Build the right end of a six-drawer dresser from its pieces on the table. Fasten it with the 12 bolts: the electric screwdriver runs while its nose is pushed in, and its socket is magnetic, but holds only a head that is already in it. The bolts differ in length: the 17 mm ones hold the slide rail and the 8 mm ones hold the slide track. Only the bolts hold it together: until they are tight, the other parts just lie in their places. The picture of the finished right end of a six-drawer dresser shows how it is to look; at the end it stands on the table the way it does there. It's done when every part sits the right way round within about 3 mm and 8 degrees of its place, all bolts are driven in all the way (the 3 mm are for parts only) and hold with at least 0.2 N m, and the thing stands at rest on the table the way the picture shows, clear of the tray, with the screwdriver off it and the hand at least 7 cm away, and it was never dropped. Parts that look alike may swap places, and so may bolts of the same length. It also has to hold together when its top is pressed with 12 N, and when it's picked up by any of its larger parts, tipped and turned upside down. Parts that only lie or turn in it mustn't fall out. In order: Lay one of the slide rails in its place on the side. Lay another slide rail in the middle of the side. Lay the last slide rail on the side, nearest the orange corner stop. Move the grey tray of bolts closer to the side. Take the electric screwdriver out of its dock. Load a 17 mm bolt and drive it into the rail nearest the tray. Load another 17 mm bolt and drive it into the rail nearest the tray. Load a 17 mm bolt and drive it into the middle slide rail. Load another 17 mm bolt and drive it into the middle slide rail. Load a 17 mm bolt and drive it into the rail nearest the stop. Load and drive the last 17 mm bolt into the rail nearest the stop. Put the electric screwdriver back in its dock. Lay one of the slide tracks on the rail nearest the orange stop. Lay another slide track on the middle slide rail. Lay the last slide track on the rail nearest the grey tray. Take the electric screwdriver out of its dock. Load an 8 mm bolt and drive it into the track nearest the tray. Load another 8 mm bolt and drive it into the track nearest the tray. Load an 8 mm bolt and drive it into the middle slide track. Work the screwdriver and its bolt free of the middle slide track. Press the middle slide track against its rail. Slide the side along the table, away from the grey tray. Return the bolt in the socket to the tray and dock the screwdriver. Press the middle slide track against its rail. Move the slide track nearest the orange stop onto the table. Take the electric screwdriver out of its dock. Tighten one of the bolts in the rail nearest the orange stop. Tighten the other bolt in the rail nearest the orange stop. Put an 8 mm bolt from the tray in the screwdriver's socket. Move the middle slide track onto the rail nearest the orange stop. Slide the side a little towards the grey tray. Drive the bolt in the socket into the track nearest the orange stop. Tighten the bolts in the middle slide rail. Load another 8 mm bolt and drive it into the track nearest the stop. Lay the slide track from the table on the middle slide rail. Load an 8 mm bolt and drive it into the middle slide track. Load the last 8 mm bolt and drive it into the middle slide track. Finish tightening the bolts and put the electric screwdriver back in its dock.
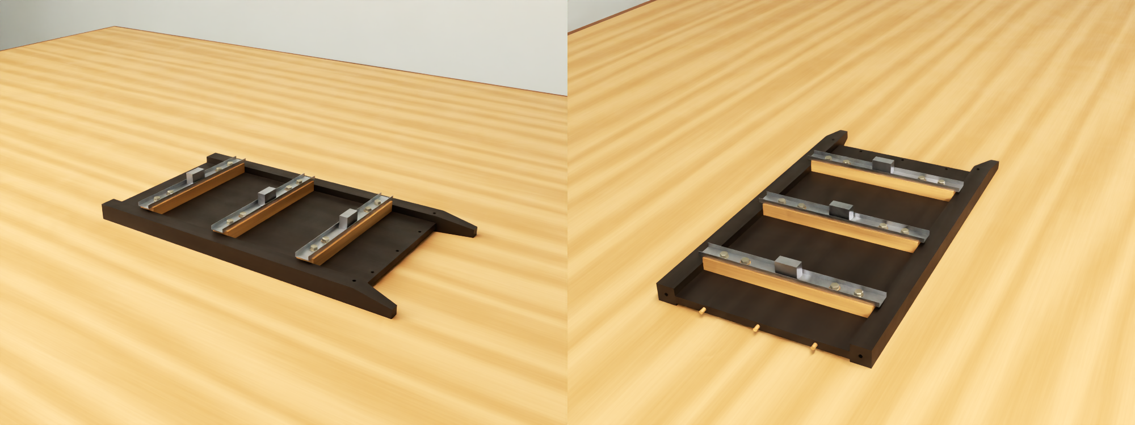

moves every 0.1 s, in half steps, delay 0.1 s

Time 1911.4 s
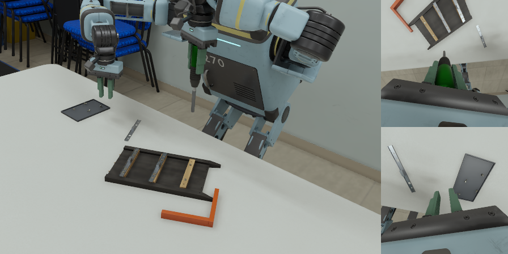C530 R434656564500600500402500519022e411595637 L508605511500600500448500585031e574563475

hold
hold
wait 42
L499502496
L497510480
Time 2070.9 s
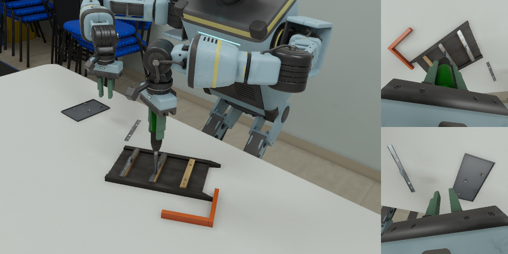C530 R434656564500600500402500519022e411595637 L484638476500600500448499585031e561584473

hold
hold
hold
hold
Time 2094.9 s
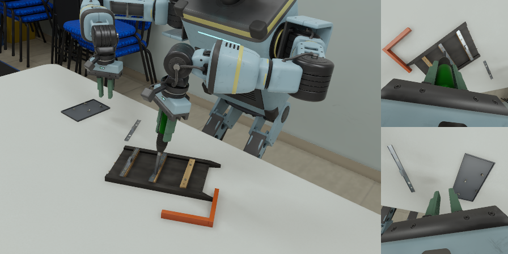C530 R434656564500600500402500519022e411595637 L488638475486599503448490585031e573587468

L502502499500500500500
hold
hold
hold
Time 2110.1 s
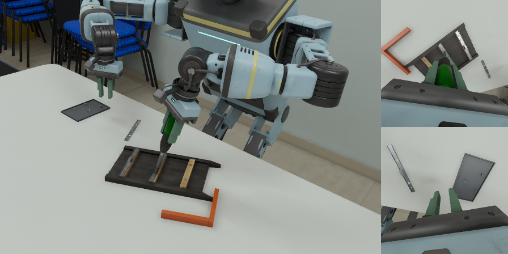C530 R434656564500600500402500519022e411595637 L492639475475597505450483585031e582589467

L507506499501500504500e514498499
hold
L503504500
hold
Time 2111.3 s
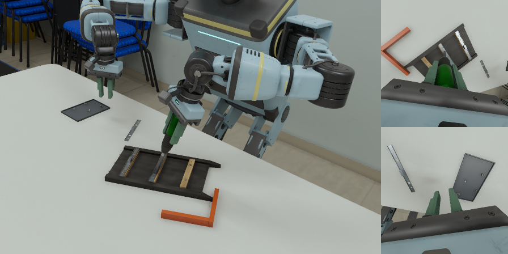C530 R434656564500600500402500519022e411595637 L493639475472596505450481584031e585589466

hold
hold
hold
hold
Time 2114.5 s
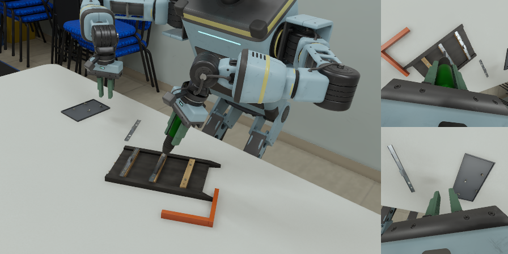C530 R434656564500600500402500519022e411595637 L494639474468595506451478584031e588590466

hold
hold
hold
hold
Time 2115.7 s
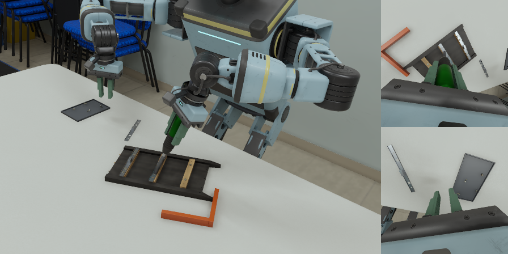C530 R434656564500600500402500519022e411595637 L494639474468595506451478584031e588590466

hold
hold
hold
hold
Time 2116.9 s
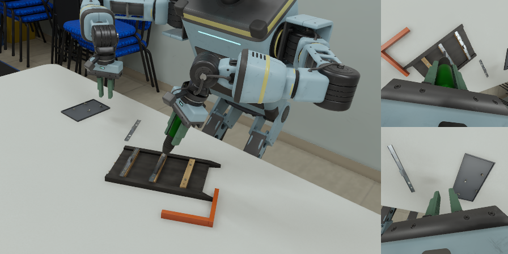C530 R434656564500600500402500519022e411595637 L494639474468595506451478584031e588590466

hold
hold
hold
hold
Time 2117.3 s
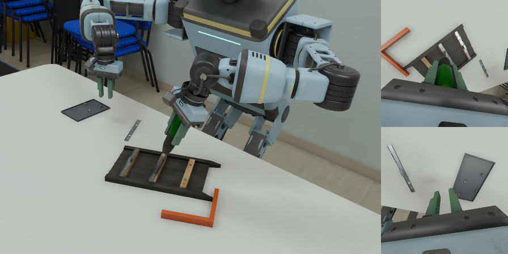C530 R434656564500600500402500519022e411595637 L494639474468595506451478584031e588590466

hold
hold
hold
hold
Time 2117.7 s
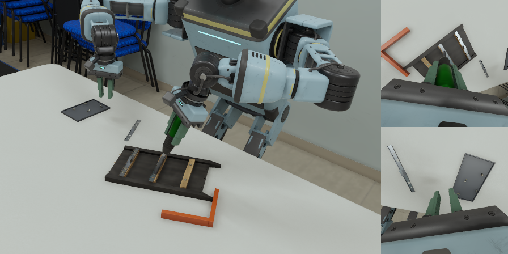C530 R434656564500600500402500519022e411595637 L494639474468595506451478584031e588590466

hold
hold
hold
hold
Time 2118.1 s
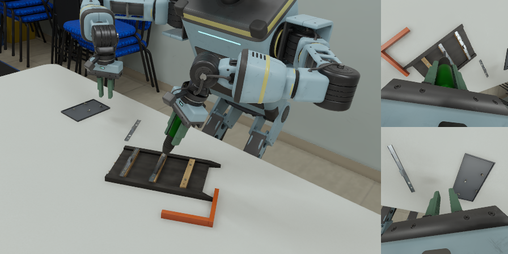C530 R434656564500600500402500519022e411595637 L494639474468595506451478584031e588590466

hold
hold
hold
hold
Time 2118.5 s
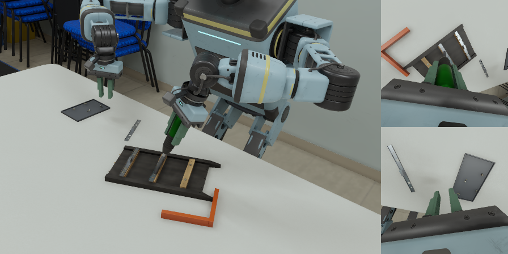C530 R434656564500600500402500519022e411595637 L494639474468595506451478584031e588590466

hold
hold
hold
hold
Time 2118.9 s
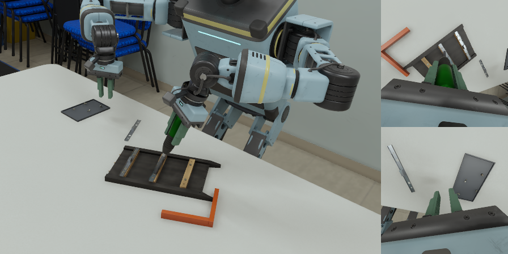C530 R434656564500600500402500519022e411595637 L494639474468595506451478584031e588590466

hold
hold
hold
hold
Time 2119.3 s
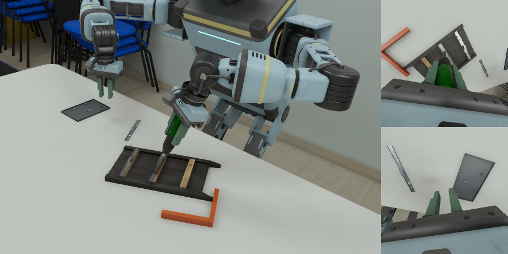C530 R434656564500600500402500519022e411595637 L494639474468595506451478584031e588590466

hold
hold
hold
hold
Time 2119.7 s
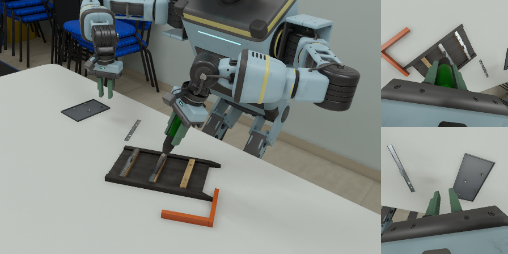C530 R434656564500600500402500519022e411595637 L494639474468595506451478584031e588590466

hold
hold
hold
hold
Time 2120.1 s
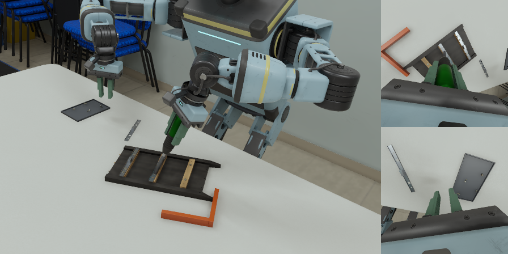C530 R434656564500600500402500519022e411595637 L494639474468595506451478584031e588590466

hold
hold
hold
hold
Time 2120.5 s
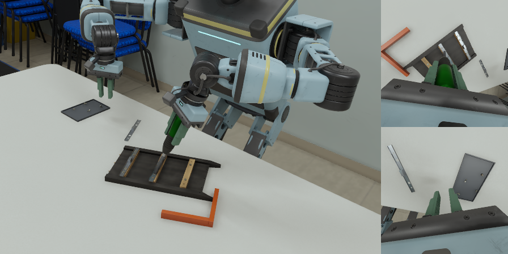C530 R434656564500600500402500519022e411595637 L494639474468595506451478584031e588590466

hold
hold
hold
hold
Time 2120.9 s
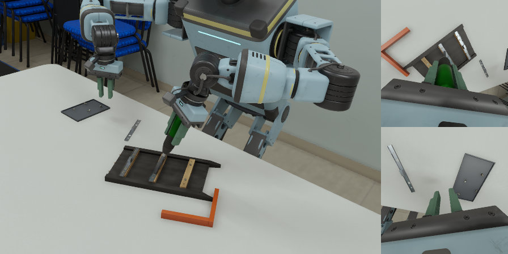C530 R434656564500600500402500519022e411595637 L494639474468595506451478584031e588590466

hold
hold
hold
hold
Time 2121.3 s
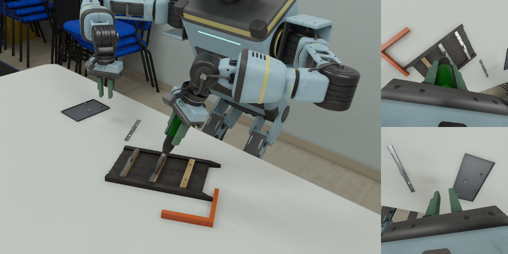C530 R434656564500600500402500519022e411595637 L494639474468595506451478584031e588590466

hold
hold
hold
hold
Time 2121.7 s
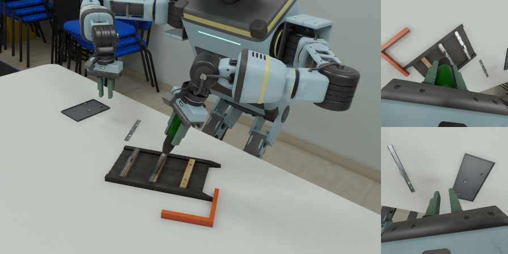C530 R434656564500600500402500519022e411595637 L494639474468595506451478584031e588590466

hold
L503504500500500500500
L506504498501500502500
L509504498502500506500
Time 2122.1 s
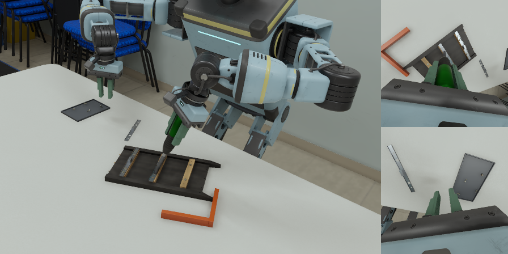C530 R434656564500600500402500519022e411595637 L494639474467594506451477584031e589590466

L512504499502500509500
L513504497501500512500
L513504497501500512500
L512502499502500509500
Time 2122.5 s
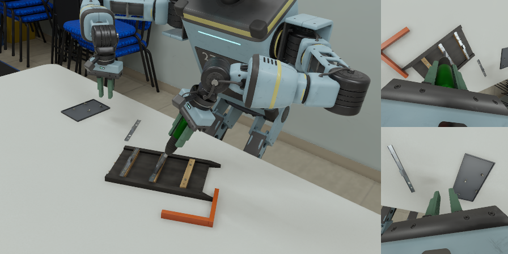C530 R434656564500600500402500519022e411595637 L497640474459591508453472584031e595593466

L504496499
L500488500
L497478502499500496500
L502474503498500494500
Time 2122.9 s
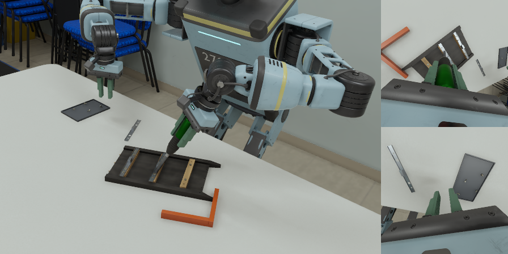C530 R434656564500600500402500519022e411595637 L498639473458590509454470584031e598593466

L518472504497500490500
L537470502497500487500
L550464502496500482500
L557462504497500480500
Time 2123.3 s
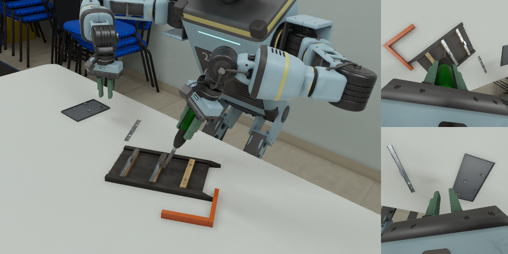C530 R434656564500600500402500519022e411595637 L503633474465594506452476584031e598590466

L558460503497500477500e515466506
Re500496500 L560460501497500477500
L560458501495500478500e515468506
L564462503496500475500
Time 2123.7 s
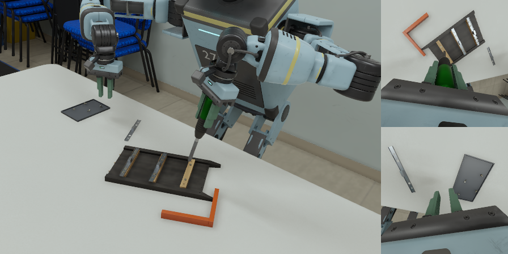C530 R434657564500600501402500519022e411594637 L516625475481598504449487585031e601583467

L561450503495500478500
L557464504497500480500
L545470503496500482500
L530480502497500487500
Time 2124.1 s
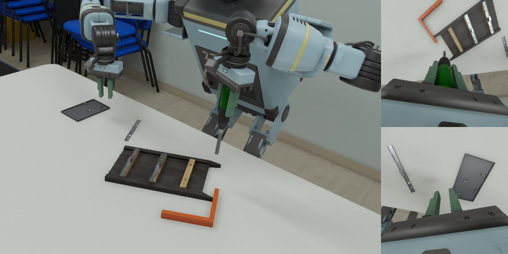C530 R434656564500600500402500519022e411594637 L528616475496600501447497585031e605578469

hold
hold
hold
hold
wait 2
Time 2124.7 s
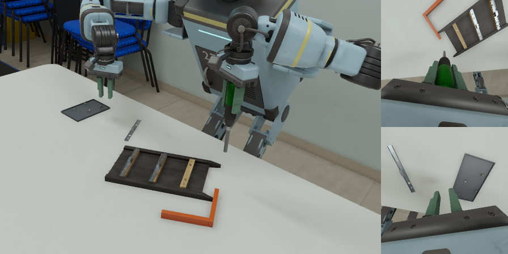C530 R434656564500600500402500519022e411594637 L530615475500600500447500585031e605577469

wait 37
R503500495500500500528
R514500476
R527500456
R539500436
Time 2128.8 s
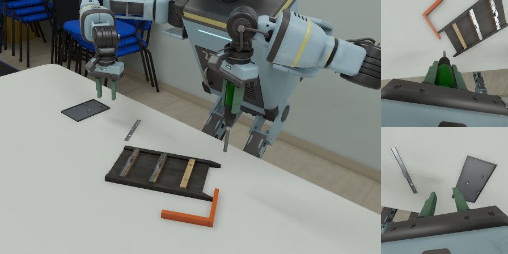C530 R436656561500600500402500519047e411594635 L530615475500600500447500585031e605577469

R546500423
R549500413
R551500406
R551500406e527498395
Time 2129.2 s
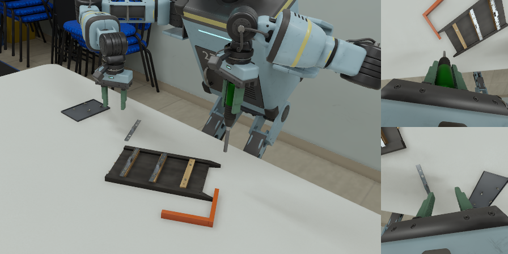C530 R446656544500600501402500519050e412595615 L530615475500600500447500585031e605577469

R550500408
R548500412
R549500413
R552500414
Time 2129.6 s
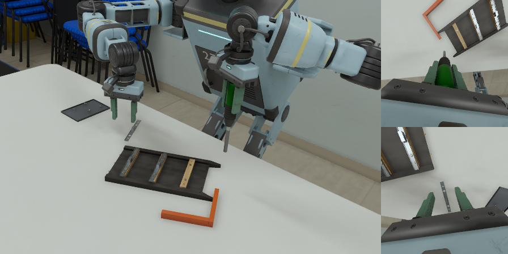C530 R457656524500600501402500519050e419595594 L530615475500600500447500585031e605577469

R555498411
R554498410
R551498409
R551498406
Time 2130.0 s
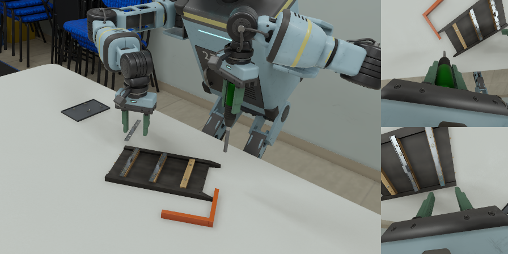C530 R468656505500600501402500519050e431596575 L530615475500600500447500585031e605577469

R553498405
R552500408
R546508416
R535524434
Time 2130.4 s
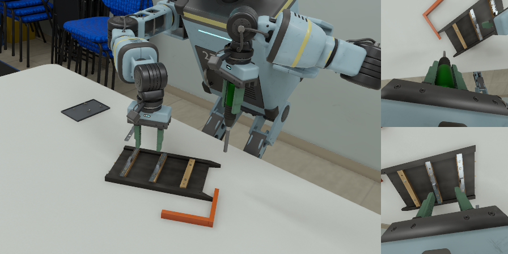C530 R479656485500600501402500519050e450597559 L530615475500600500447500585031e605577469

R521538456
R507546477
R501544492
R499526498
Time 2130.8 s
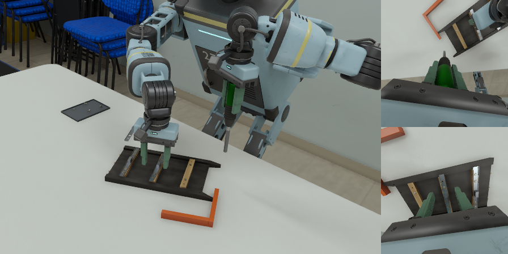C530 R484664477500600501402500519050e466601551 L530615475500600500447500585031e605577469

hold
R497500500
hold
hold
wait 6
